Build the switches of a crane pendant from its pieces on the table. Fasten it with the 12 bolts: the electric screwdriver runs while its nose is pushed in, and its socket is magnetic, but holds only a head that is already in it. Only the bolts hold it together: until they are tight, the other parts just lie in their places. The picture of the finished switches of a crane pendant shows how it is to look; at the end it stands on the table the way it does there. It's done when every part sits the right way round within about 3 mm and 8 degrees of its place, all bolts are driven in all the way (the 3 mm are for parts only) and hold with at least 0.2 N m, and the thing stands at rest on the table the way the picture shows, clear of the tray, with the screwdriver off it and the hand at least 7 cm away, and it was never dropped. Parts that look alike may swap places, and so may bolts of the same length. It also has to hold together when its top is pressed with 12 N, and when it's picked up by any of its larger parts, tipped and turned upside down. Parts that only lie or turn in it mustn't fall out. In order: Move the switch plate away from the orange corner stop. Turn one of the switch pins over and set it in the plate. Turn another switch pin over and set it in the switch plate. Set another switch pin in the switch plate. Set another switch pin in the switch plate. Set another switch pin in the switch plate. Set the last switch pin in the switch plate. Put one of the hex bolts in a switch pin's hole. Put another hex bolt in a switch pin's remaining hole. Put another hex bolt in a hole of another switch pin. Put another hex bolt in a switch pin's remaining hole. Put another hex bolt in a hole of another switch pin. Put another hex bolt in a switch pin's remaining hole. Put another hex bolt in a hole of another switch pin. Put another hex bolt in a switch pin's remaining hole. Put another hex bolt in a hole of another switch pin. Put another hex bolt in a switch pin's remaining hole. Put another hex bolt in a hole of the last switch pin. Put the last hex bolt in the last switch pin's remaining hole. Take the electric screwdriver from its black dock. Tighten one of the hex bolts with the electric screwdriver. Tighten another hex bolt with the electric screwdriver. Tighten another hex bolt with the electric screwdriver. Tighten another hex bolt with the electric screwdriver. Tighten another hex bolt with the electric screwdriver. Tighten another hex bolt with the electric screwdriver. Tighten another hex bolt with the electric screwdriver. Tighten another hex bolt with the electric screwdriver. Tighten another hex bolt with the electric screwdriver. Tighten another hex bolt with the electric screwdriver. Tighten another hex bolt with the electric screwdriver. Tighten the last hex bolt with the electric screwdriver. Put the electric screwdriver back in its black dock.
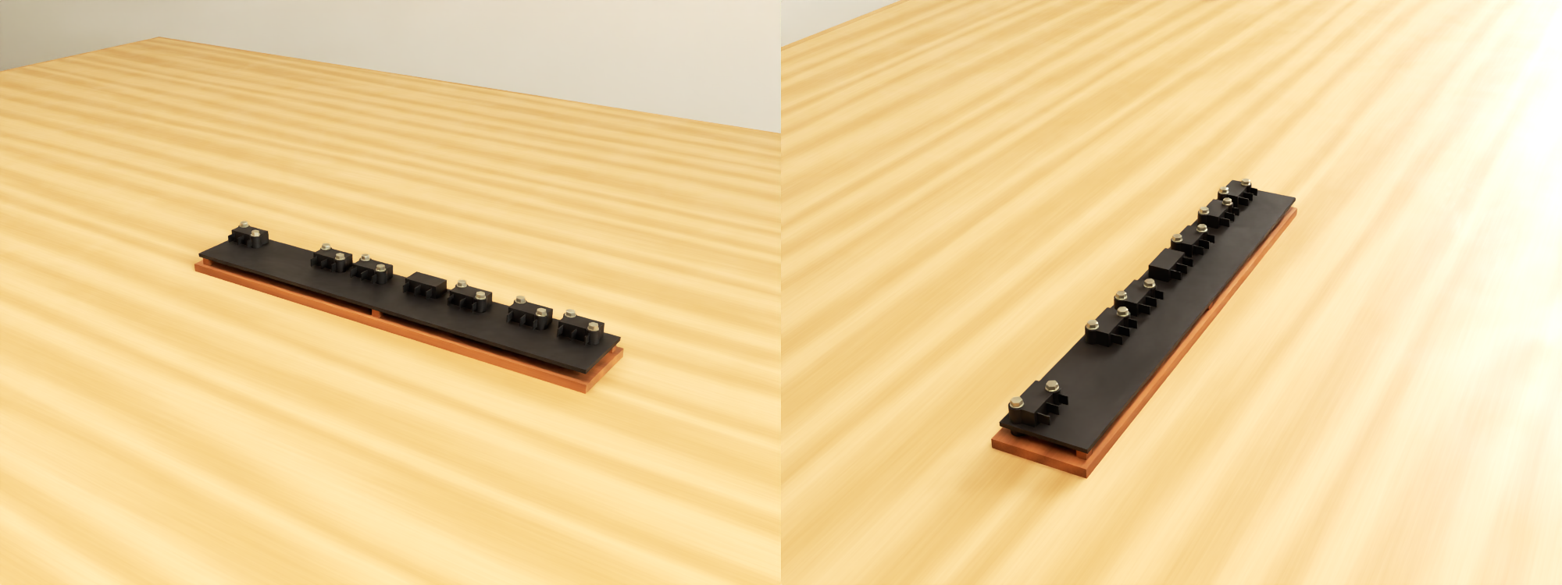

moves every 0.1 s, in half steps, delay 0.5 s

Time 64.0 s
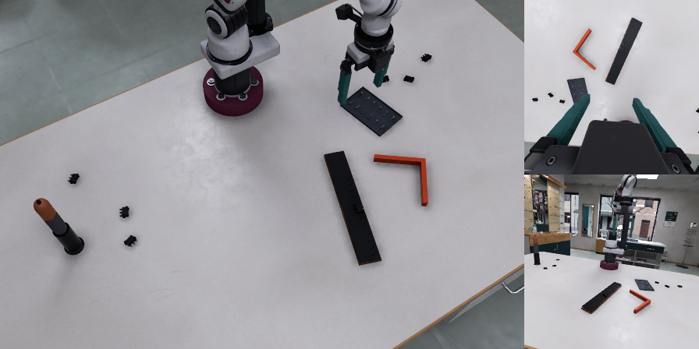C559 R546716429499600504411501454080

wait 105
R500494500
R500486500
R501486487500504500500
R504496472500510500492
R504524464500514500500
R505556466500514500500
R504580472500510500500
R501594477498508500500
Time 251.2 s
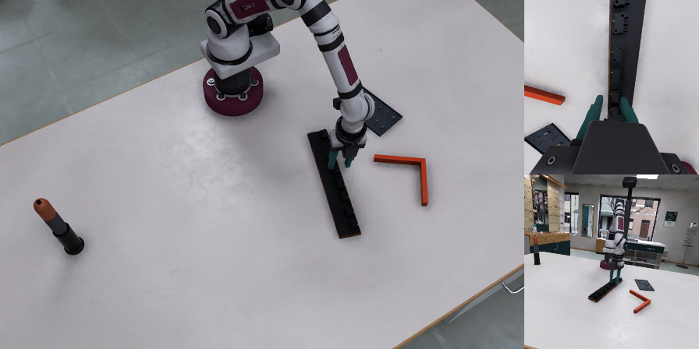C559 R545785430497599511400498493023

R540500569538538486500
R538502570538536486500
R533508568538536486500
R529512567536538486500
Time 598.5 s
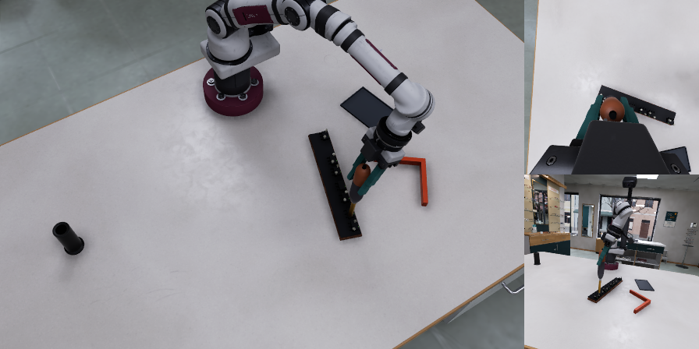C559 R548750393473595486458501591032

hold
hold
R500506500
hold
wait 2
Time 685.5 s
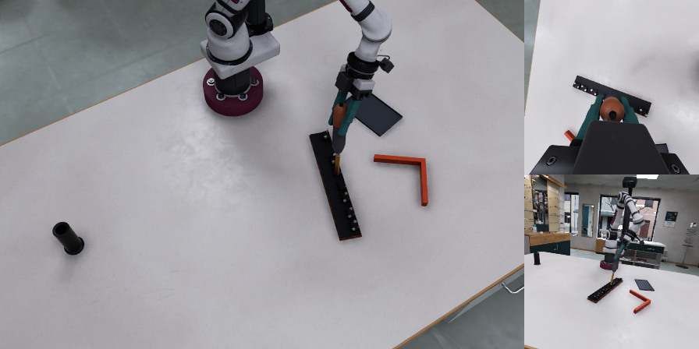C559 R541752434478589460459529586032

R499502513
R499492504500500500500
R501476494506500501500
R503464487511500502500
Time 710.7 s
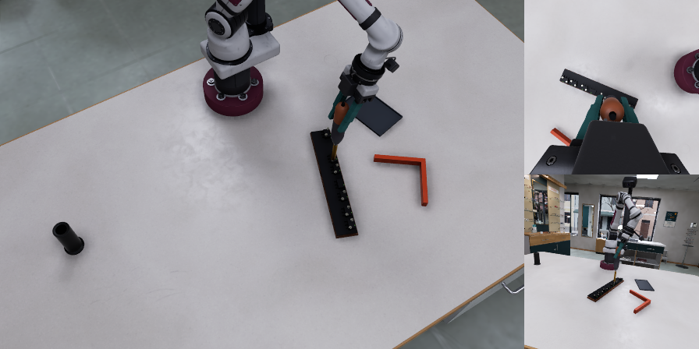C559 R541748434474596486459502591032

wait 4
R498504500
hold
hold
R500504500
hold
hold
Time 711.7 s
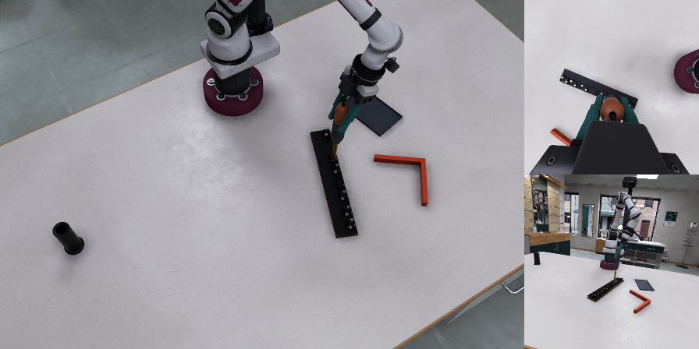C559 R541748434474596486459502591032

R500506502
hold
hold
hold
hold
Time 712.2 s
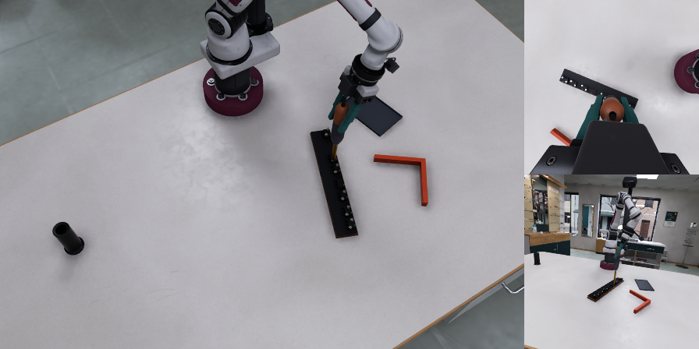C559 R541749434474596486459502591032

hold
hold
hold
hold
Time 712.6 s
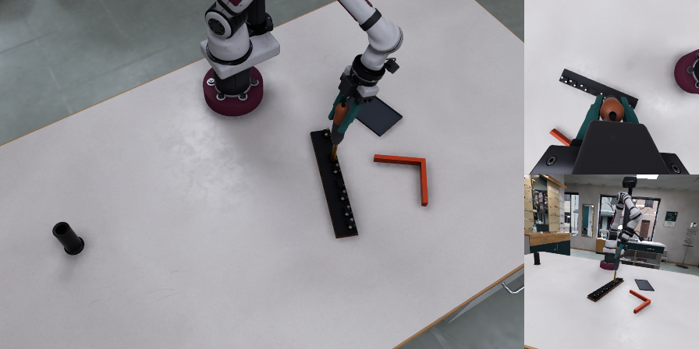C559 R541749434474595486459502591032

hold
hold
R500504500
hold
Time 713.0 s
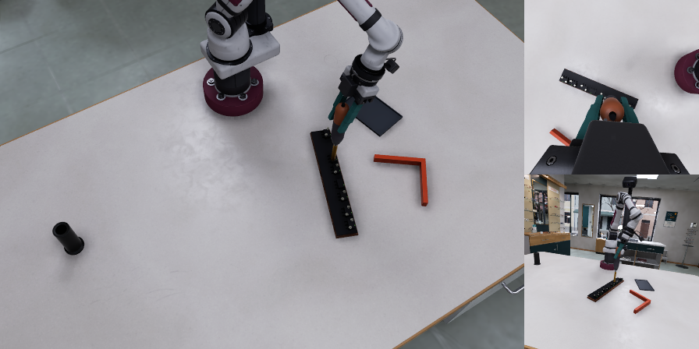C559 R541749434474595486459502591032

hold
R498504500
hold
R500506500
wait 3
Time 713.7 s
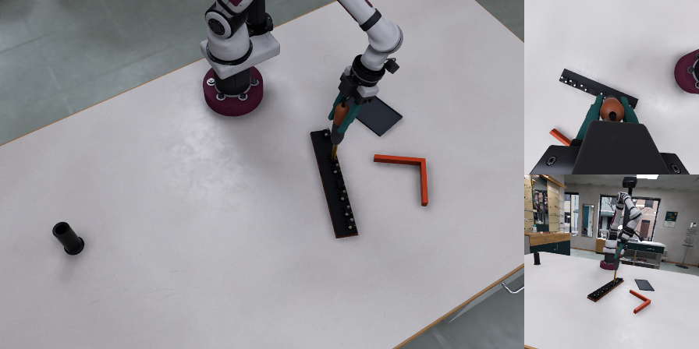C559 R541749434474596486459502591032

hold
hold
hold
hold
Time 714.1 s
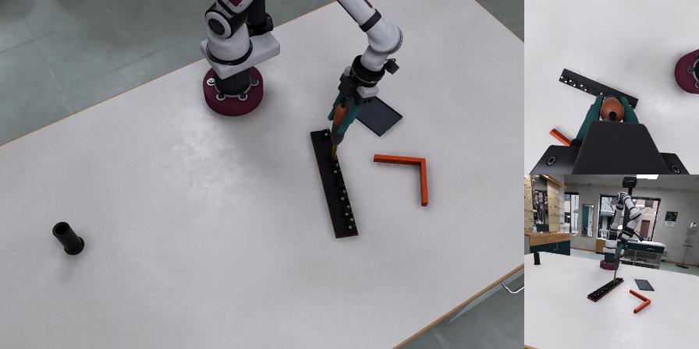C559 R541749434474595486459502591032

hold
hold
hold
hold
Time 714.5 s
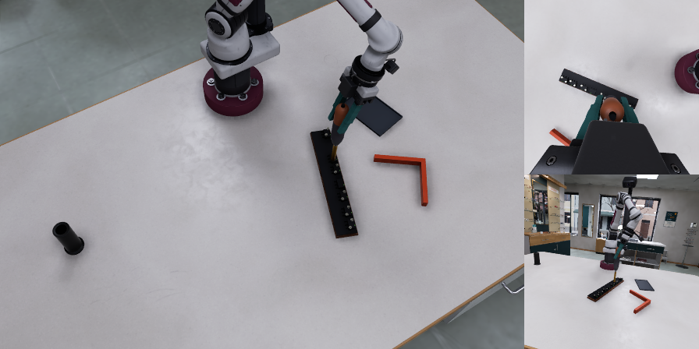C559 R541749434474595486459502591032

hold
hold
R500506500
hold
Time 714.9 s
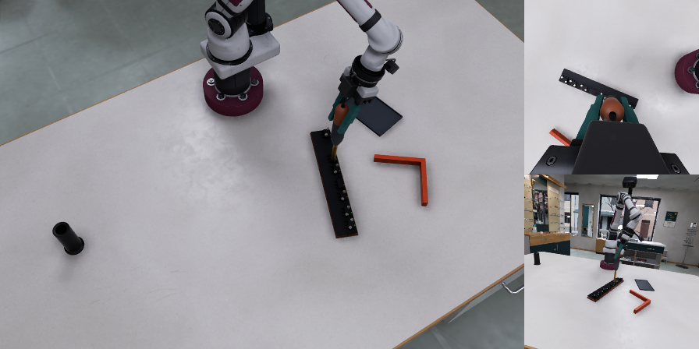C559 R541749434474596486459502591032

R500504502
hold
hold
hold
hold
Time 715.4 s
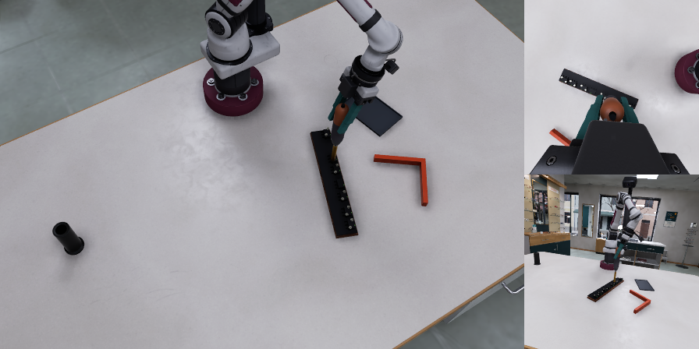C559 R541750434474595486459502591032

R500506500
hold
R500504500
hold
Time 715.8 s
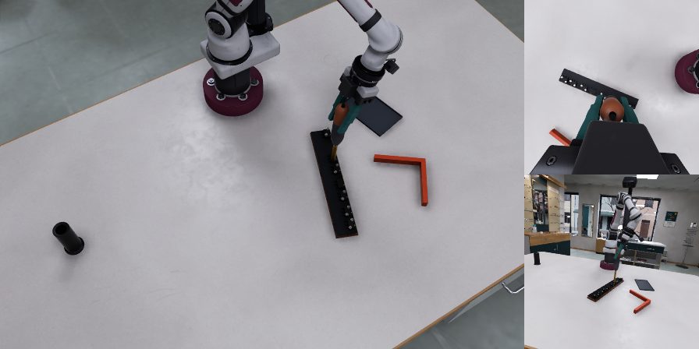C559 R541750434474595486459502591032

hold
hold
hold
hold
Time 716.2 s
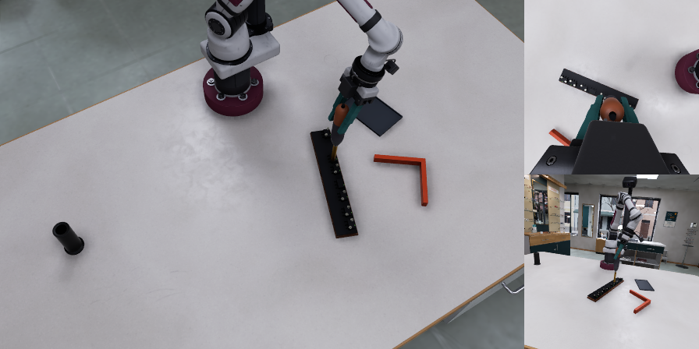C559 R541750434473595486459502591032

hold
R500506500
hold
hold
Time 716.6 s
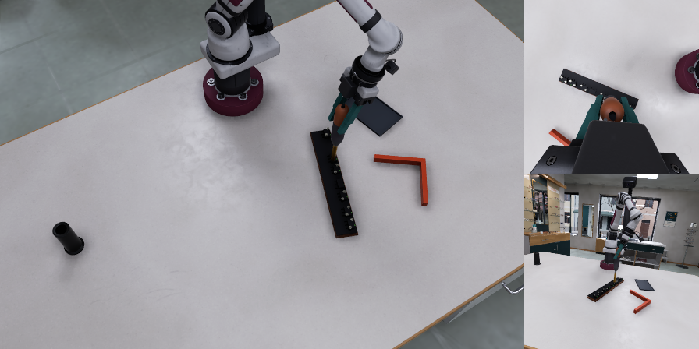C559 R541750434473595486459502591032

R500506500
hold
R498506500
hold
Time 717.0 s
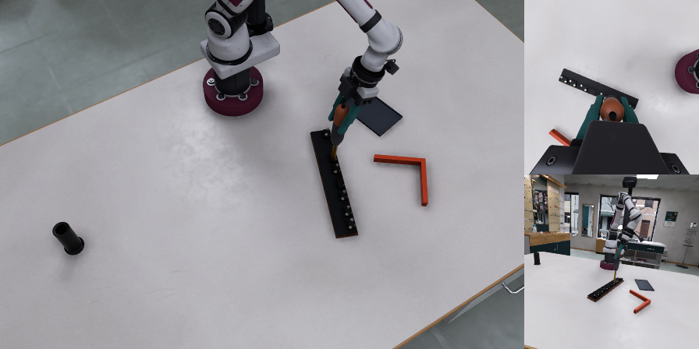C559 R541750434473595486459502591032

R500506500
hold
R500506500
R500508500
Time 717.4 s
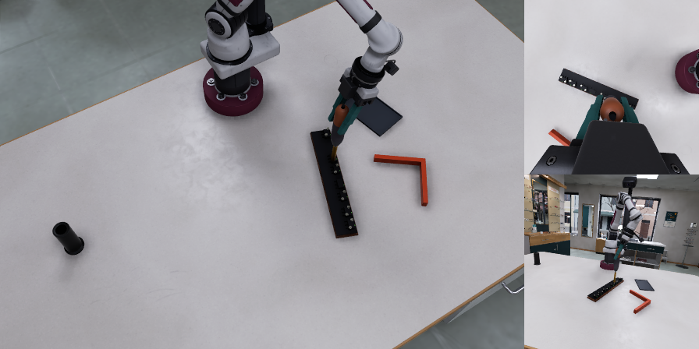C559 R541750434474595486459502591032

hold
hold
hold
hold
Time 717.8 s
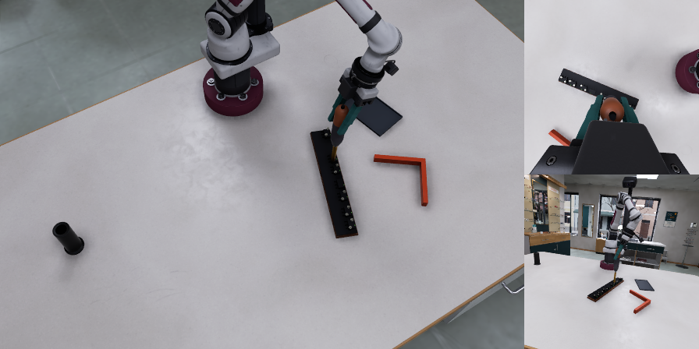C559 R541750434474595486459502591032

hold
R500506500
hold
R500508500
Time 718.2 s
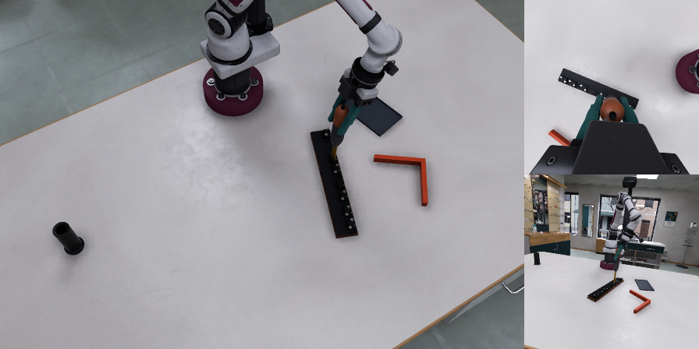C559 R541751434474595486459502591032

hold
hold
hold
hold
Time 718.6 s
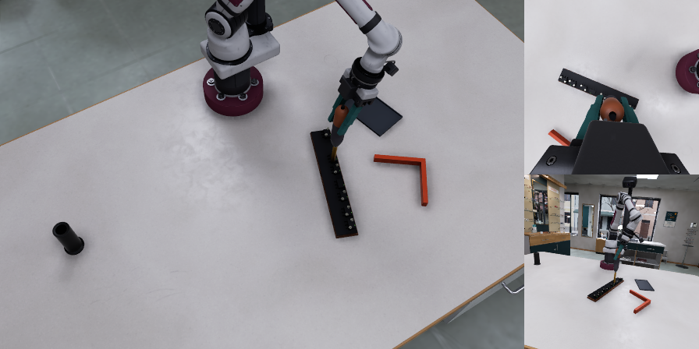C559 R541751434474595486459502591032

hold
hold
hold
R498506500
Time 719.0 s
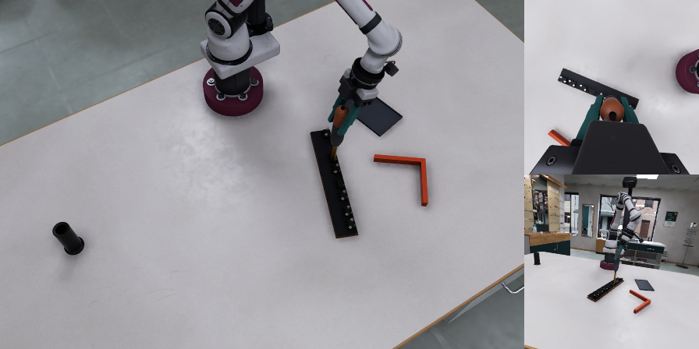C559 R541751434473595486459502591032

hold
R500508500
R500508500
hold
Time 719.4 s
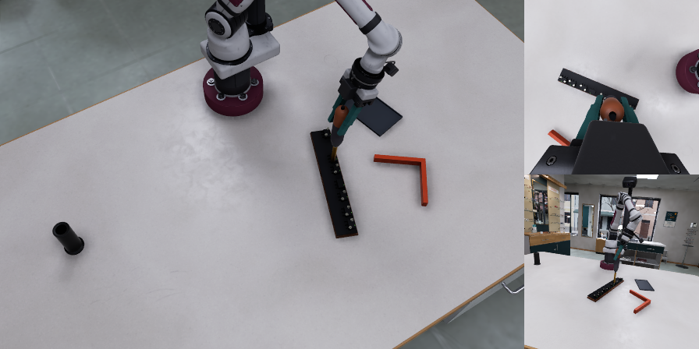C559 R541751434473595486459502591032

hold
R500506500
hold
R500508500
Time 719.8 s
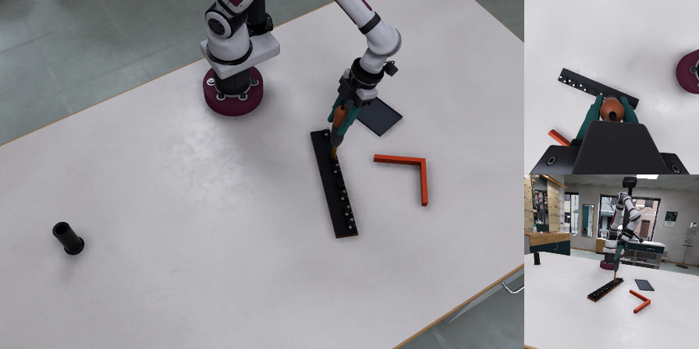C559 R541751434473595486459502591032

hold
hold
hold
hold
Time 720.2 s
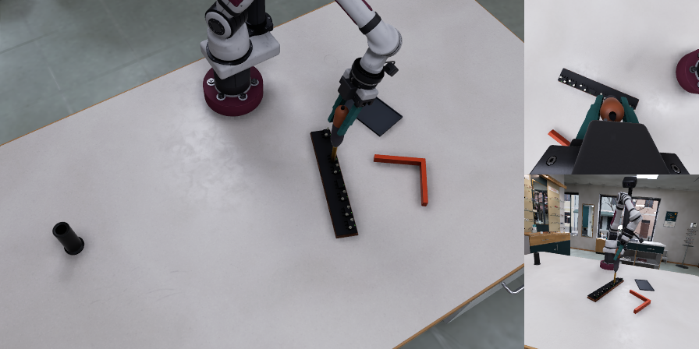C559 R541751434473595486459502591032

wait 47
R500504498
R500498492504500499500
R500496484510500500500
R503498477515500501500
R504502471517500502500
R505504466519500502500
R506506464519500502500
R506506462521500502500
R506508462521500504500
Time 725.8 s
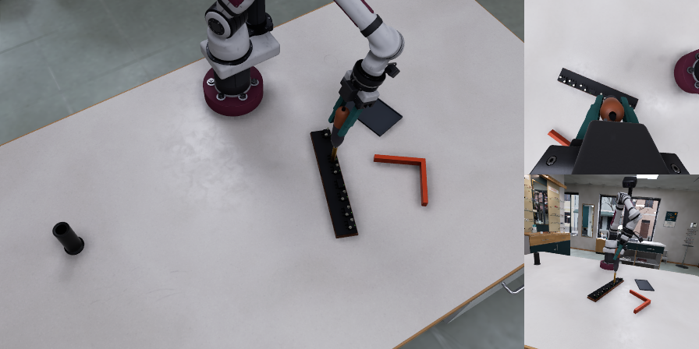C559 R541750432473596492459496591032

R504508462519500504500
R505512466519500502500
R505514468517500502500
R504510472515500503500
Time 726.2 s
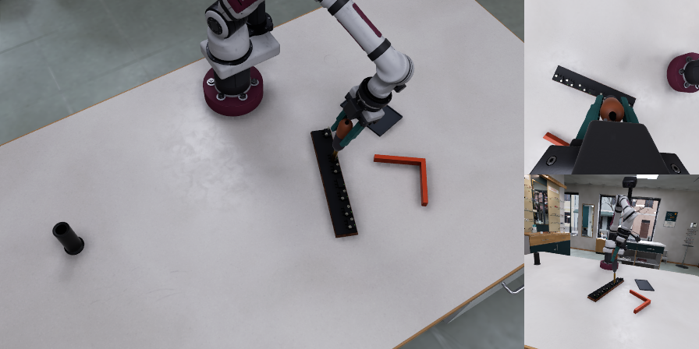C559 R542751425471595509459479589032

R502508479515500503500
R501502487
R501492496
R500476508494500499500
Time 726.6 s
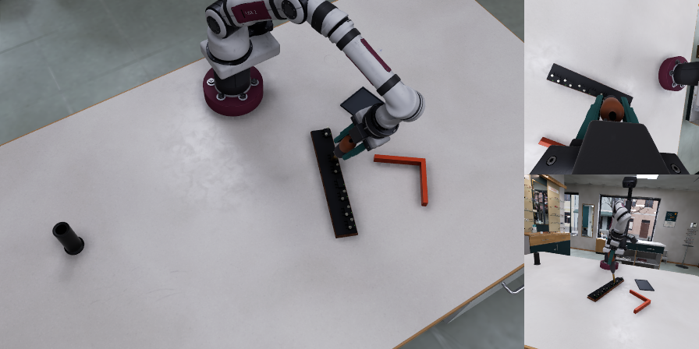C559 R544752417469591526460462584032

R498462521487498499500
R498456537479498496500
R497456554470500494500
R496462566464500494500
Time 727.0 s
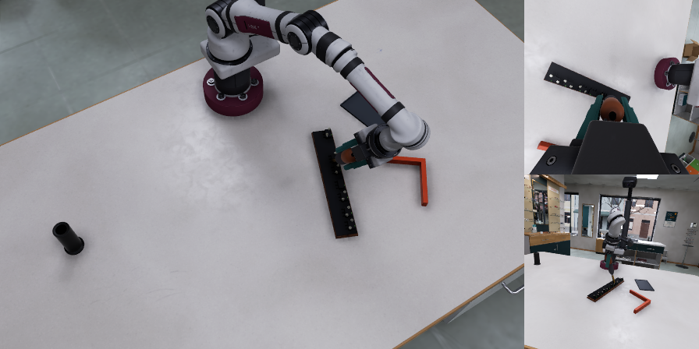C559 R544753414467588534461455580032

R497470570462500494500
R497476568464500494500
R497482562470500494500
R500488545481500496500
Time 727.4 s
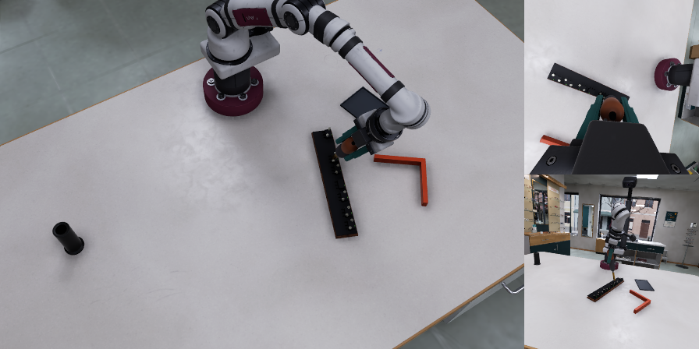C559 R543747419469592522459466585032

R500494527489500498500
R501496512496500499500
hold
hold
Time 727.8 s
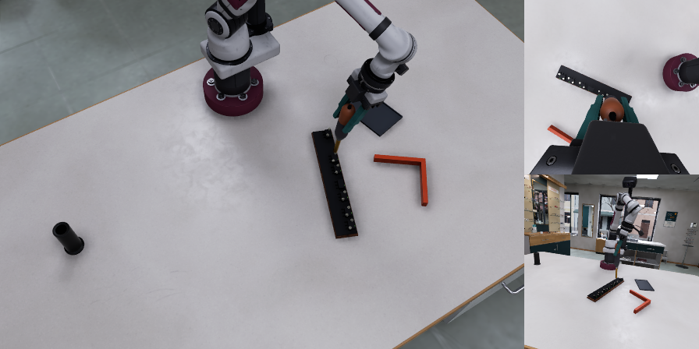C559 R542742434473596494458494591032

hold
hold
hold
hold
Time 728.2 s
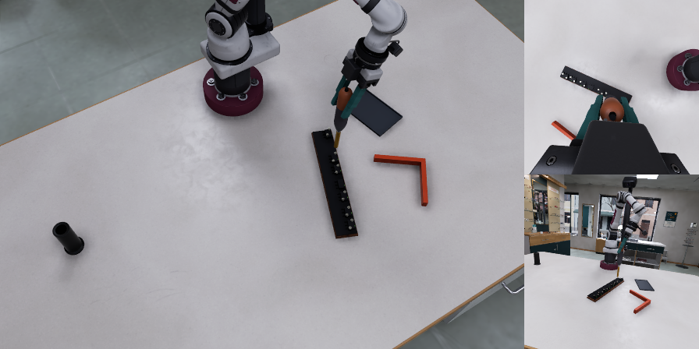C559 R542741439475596486458502591032

hold
hold
hold
hold
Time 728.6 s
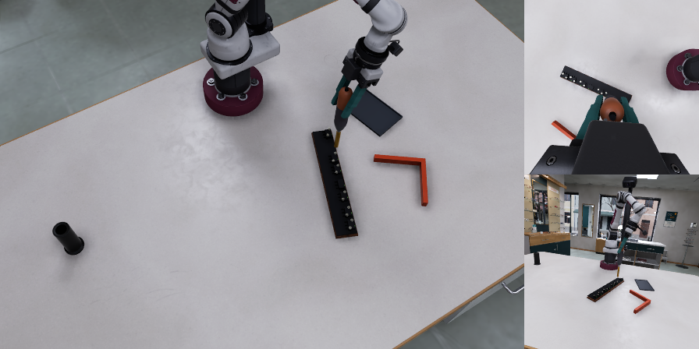C559 R542741439475596487458501591032

hold
hold
hold
hold
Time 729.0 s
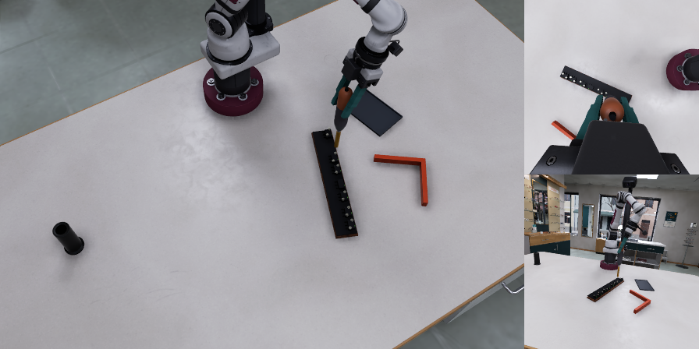C559 R542741439475596487458501591032

hold
hold
hold
hold
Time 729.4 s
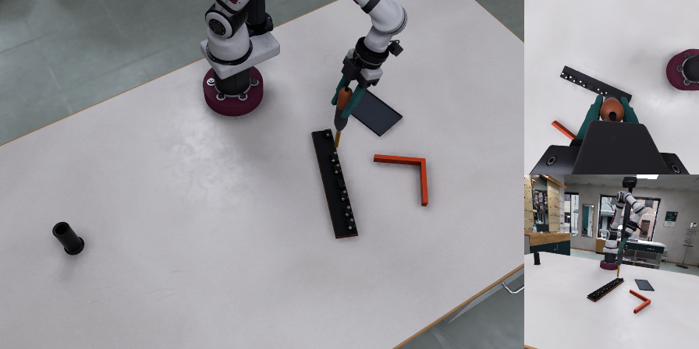C559 R542741439475596487458501591032

hold
hold
hold
hold
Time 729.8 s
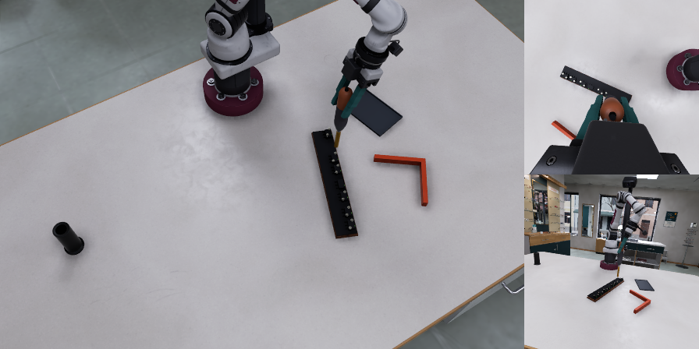C559 R542741439475596487458501591032

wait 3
R502512500
R504536499
R504540499
R502522500
hold
R500500500
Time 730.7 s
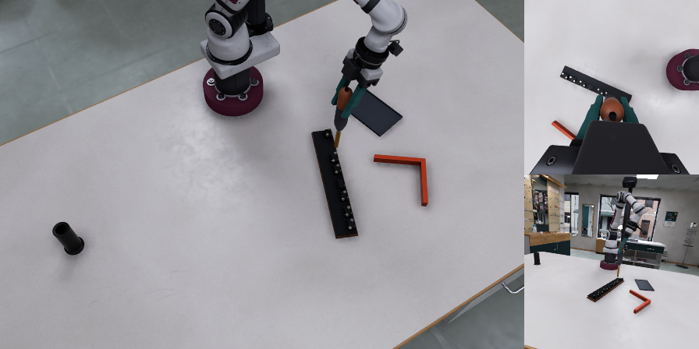C559 R542741439475596487458501591032

R500500500
R500502500
R500502500
R500504500
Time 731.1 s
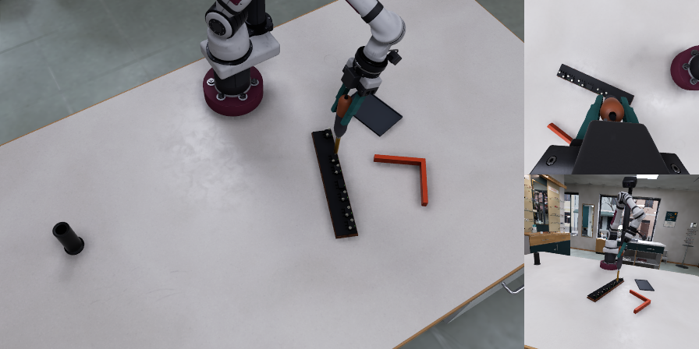C559 R543748438474596487458501591032

hold
hold
R500504500
hold
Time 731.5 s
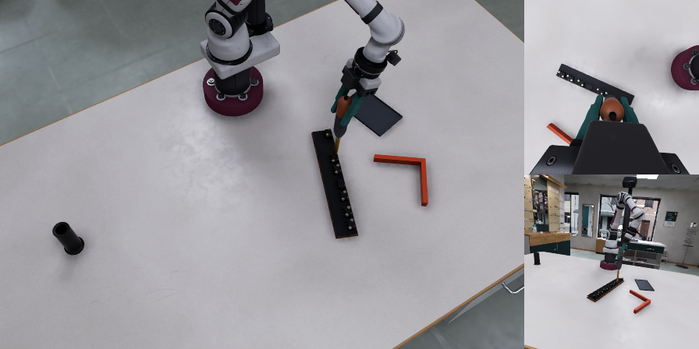C559 R543748438474596487458501591032

hold
hold
R500504500
hold
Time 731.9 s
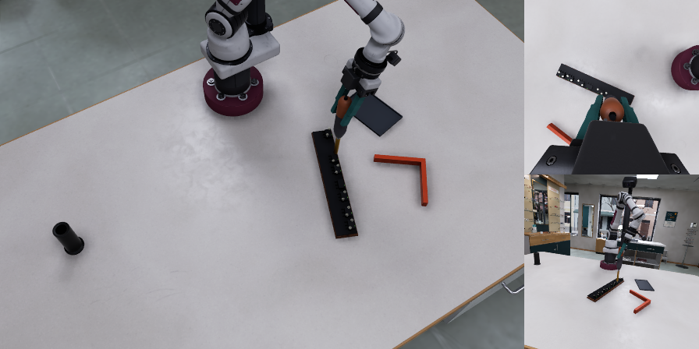C559 R543748438474596487458501591032

hold
hold
R500502500
hold
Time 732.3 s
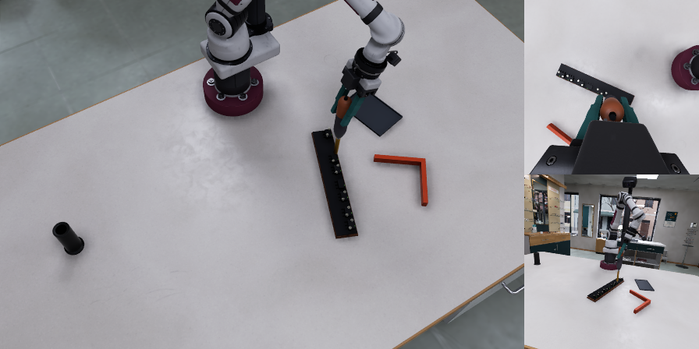C559 R543748438474596487458501591032

R500504498
hold
hold
hold
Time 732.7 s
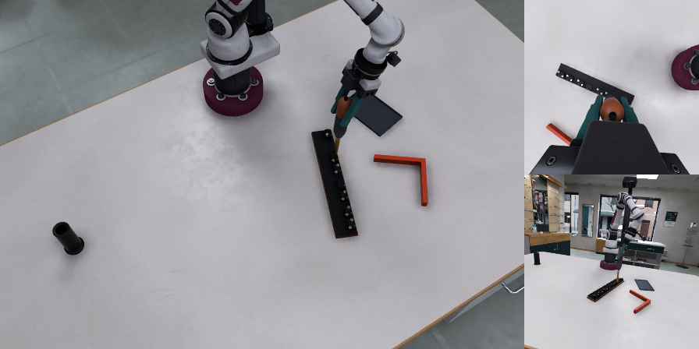C559 R543749439474596487458501591032

hold
R498504500
hold
hold
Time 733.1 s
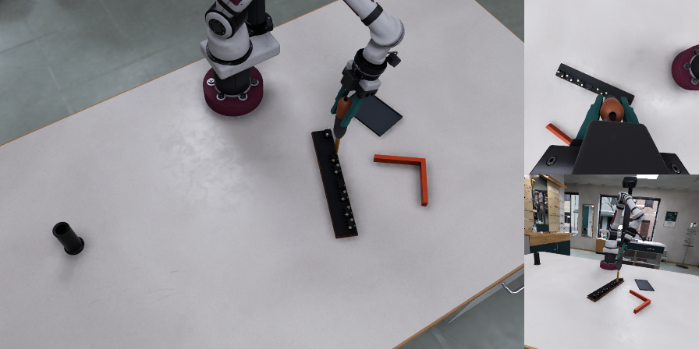C559 R543749438474596487458501591032

hold
hold
hold
hold
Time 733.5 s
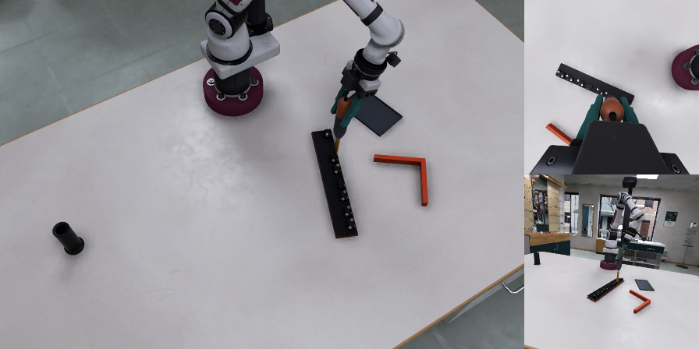C559 R543749438475596487458501591032

hold
hold
R500504500
hold
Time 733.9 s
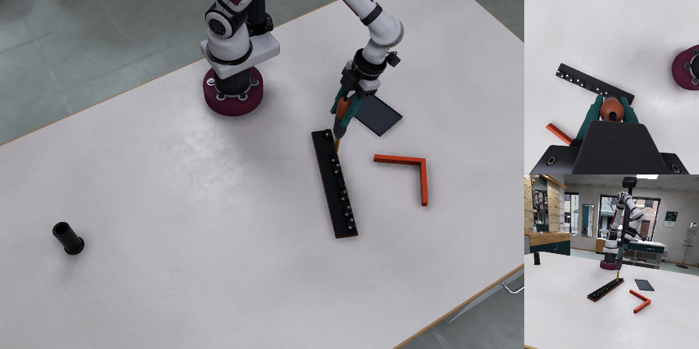C559 R543749438475596487458501591032

R500506500
hold
hold
hold
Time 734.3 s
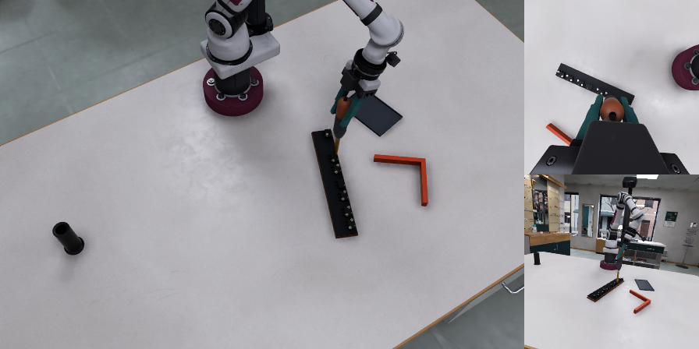C559 R543749438475596487458501591032

hold
hold
hold
hold
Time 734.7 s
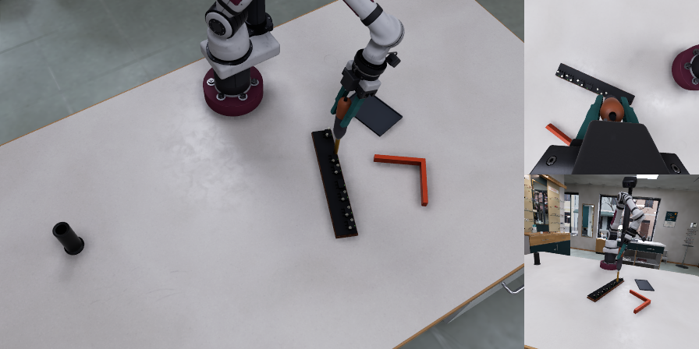C559 R543749438474596487458501591032

hold
hold
hold
hold
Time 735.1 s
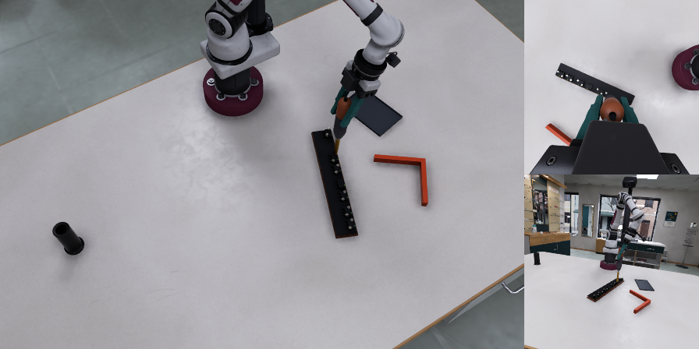C559 R543749438474596487458501591032

hold
hold
hold
hold
